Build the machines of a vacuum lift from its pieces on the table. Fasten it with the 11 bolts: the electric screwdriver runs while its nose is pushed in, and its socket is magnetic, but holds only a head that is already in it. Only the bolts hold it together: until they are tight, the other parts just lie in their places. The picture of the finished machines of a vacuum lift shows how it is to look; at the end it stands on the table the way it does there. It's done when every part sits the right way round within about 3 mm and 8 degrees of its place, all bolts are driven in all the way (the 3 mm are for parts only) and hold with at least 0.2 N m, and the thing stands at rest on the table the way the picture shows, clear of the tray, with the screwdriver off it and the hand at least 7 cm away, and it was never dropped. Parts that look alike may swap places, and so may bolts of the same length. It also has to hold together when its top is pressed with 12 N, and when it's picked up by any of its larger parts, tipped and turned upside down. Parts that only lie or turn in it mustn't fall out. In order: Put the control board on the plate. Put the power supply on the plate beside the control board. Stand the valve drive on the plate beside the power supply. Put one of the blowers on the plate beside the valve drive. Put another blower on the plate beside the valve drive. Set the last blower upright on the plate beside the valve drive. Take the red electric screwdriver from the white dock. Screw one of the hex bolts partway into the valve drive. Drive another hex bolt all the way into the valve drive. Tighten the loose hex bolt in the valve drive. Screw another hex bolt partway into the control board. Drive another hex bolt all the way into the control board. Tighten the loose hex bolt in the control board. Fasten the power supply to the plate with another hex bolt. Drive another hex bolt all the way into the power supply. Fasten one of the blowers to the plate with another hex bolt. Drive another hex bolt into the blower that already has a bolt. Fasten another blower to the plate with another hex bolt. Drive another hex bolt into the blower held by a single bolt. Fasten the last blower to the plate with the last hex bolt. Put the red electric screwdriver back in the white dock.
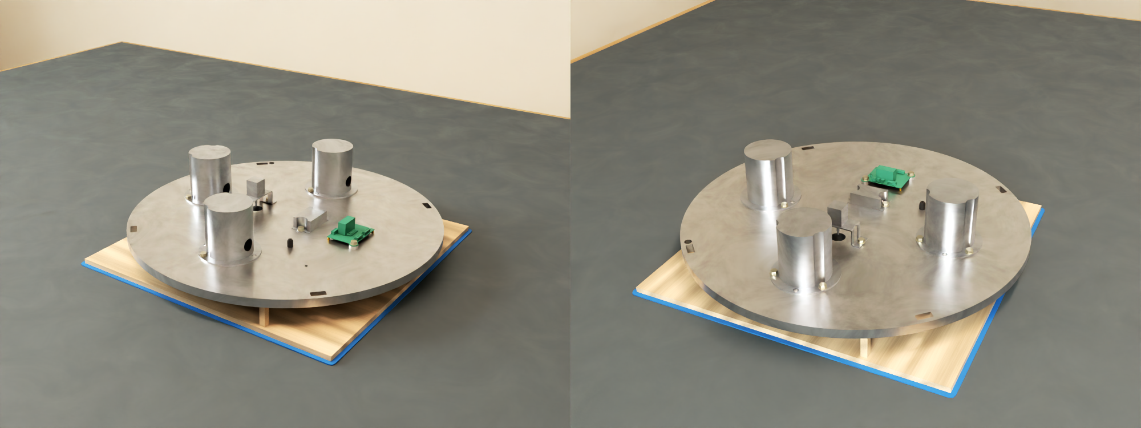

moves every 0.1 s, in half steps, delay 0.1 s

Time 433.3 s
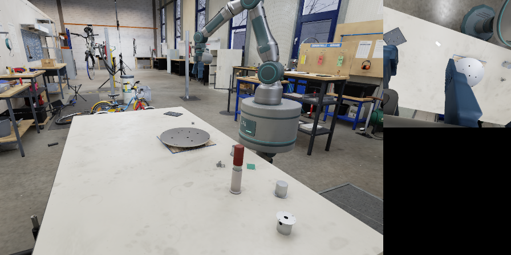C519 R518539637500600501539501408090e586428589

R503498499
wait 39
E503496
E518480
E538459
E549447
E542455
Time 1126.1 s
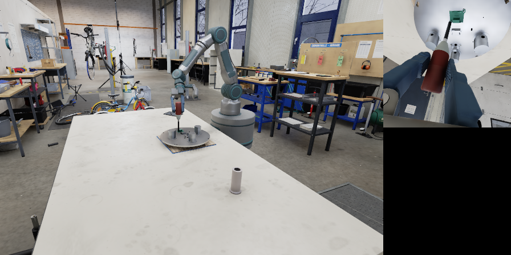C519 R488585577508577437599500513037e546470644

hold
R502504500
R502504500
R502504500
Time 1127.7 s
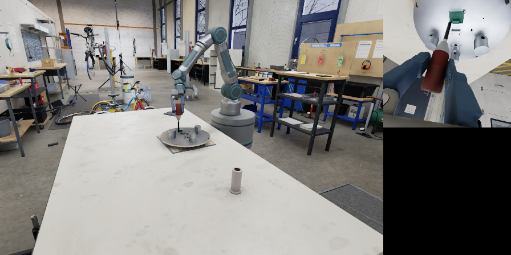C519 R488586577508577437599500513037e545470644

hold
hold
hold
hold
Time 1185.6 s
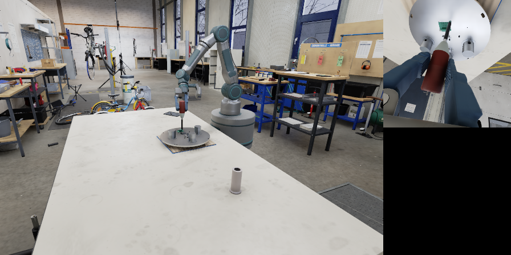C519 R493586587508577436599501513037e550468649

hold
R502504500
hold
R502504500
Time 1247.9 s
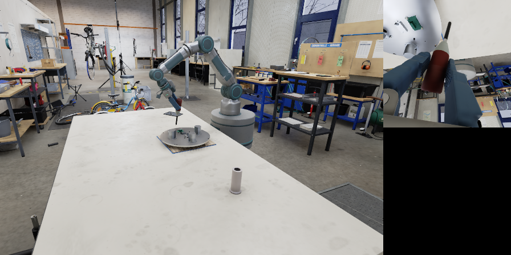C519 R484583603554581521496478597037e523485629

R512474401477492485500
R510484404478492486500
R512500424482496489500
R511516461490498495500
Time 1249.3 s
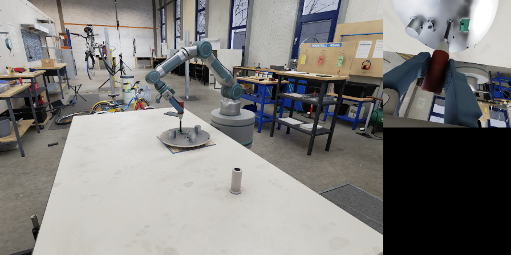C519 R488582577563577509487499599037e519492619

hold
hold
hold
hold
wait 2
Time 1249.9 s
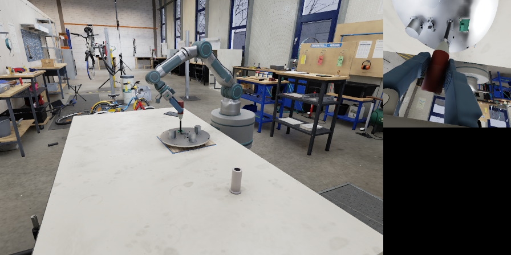C519 R488582577563577509487499599037e519492619

hold
hold
hold
hold
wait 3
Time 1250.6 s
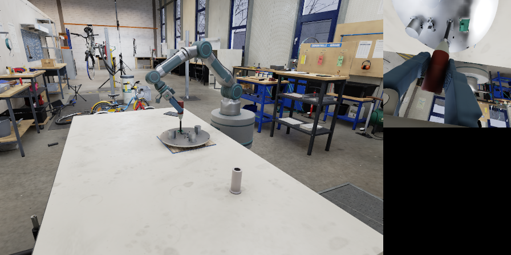C519 R488582577563577509487499599037e519492619

hold
hold
hold
hold
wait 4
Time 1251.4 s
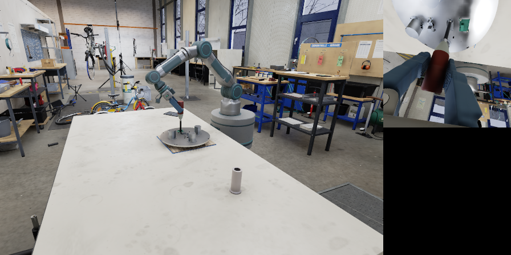C519 R488582577563577509487499599037e519492619

hold
hold
hold
hold
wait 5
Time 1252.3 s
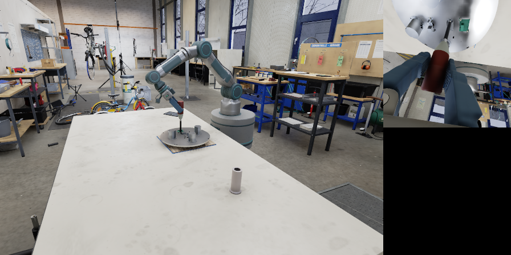C519 R488582577563577509487499599037e519492619

hold
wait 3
R502500502
R502506500
R504508500
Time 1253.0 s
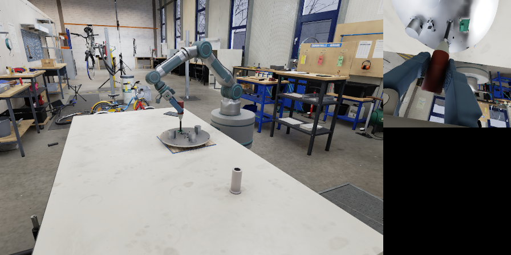C519 R488583577563577509487499599037e519493619

R504506500
R502504500
R502502500
hold
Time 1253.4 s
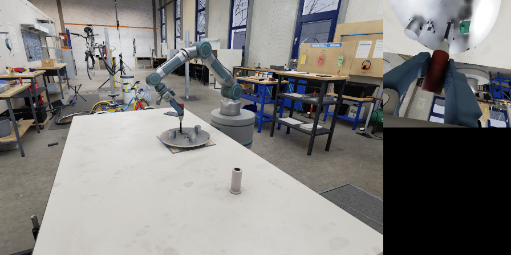C519 R488585576563577509487499599037e518493618

hold
R502496502
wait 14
R500498502
hold
R502498502
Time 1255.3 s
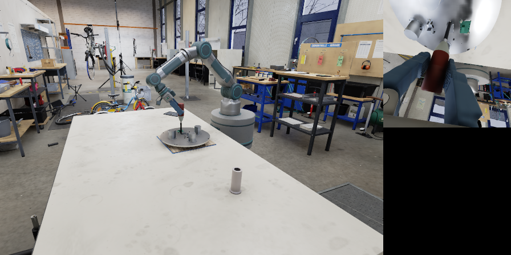C519 R489585576563577509487499599037e519493618

R502498502
hold
R500498502
hold
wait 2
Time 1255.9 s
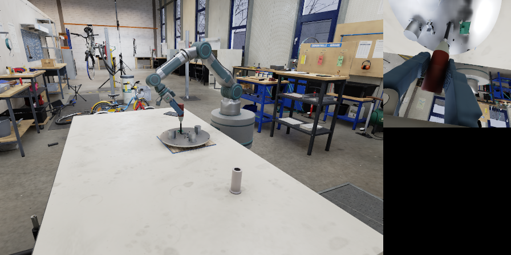C519 R488586576563577509487499599037e518494618

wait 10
R502498502
R502500502
R502502502
R502504502
R502504502
R502504502
hold
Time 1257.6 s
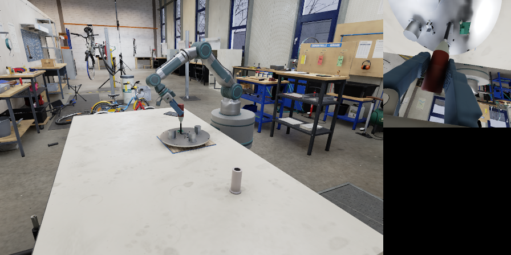C519 R488586576563577508487500599037e518494618

hold
hold
hold
hold
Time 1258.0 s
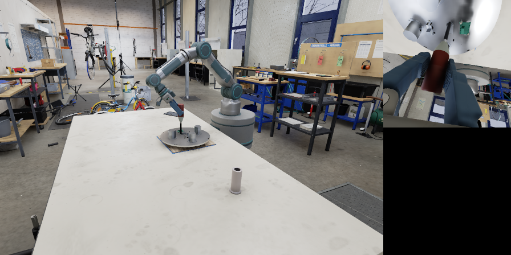C519 R488586576563577508487500599037e518494618

hold
hold
hold
hold
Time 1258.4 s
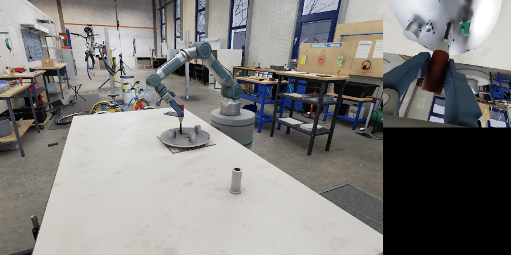C519 R488587576563577508487500599037e518494618

hold
hold
hold
hold
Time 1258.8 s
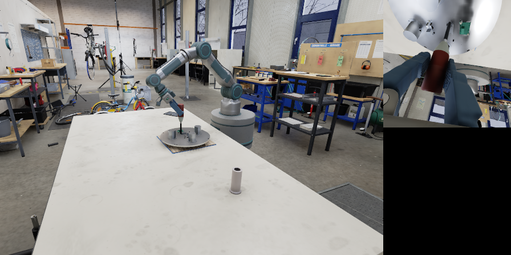C519 R488587576563577508487500599037e518494618

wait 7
R502502500
hold
R502504502
R502504502
hold
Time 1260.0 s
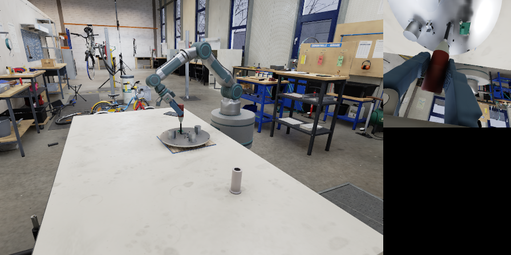C519 R488587576563577509487500599037e518494618

hold
hold
hold
hold
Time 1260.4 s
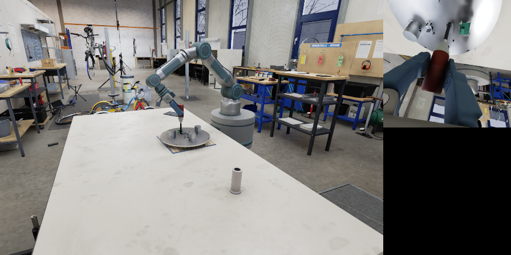C519 R488587576564577508487500599037e518494618

hold
hold
hold
hold
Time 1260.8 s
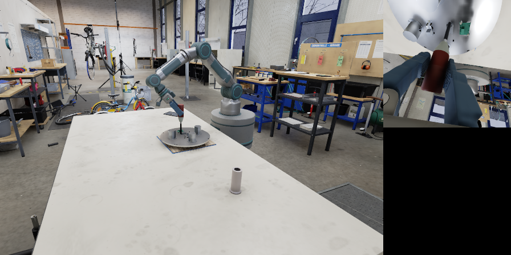C519 R488587576564577508487500599037e518494618

hold
hold
hold
hold
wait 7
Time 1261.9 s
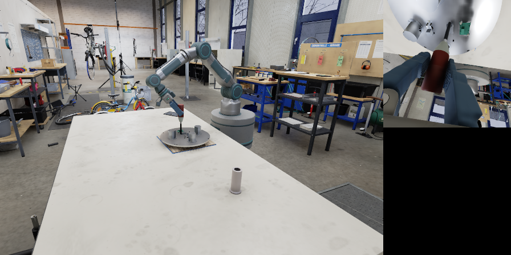C519 R488587576564577508487500599037e518494618

R502504500
hold
R502504502
R502504502
hold
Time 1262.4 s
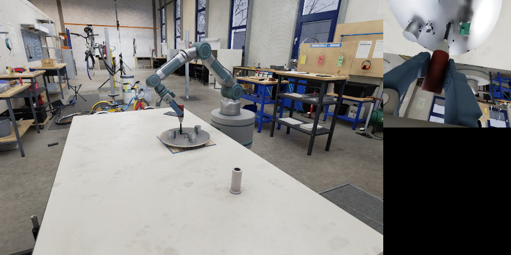C519 R488587576564577509487500599037e518494618

hold
hold
hold
R502504500
